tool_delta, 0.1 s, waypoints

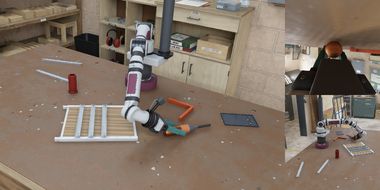R 191 672 1014, 82 47 32, -36 0 93, 36. Camera 690, 3 46 89, 100 -6 0

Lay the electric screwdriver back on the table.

R501500500500500500518
